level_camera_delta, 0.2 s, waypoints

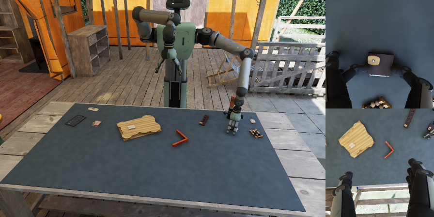R 35 474 1238, 0 100 0, 99 0 -11, 126, tips 0 -75 145, 23 74 147, 0 74 147, -23 74 147. L 553 980 1329, -2 100 -3, 48 4 88, 45, tips 0 33 131, 23 -93 137, 0 -30 132, -23 -92 137. Base. Camera 987, 0 52 86, 100 0 0

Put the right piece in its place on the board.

R500500500i500500500m500500500r500500500 L499496500500500500485t500497499i500503502m500505498r500502501 B500500500
